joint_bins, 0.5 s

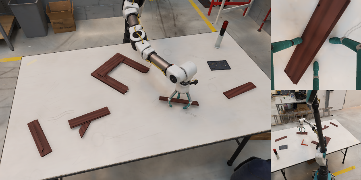R joints 88 63 -65 34 -103 93 -132, 600 -681 774, 0 2 -100, 20 -98 -2, 78, tips 0 -46 200, 39 22 200, -39 23 200. Torso joints 206. Base. Camera 635 -1492 1783, -24 61 -76, 93 38 1

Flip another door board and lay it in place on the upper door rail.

126 131 128 137 130 129 134 84 128 133 127 120 124 127 136 123 127 128 128 128 128
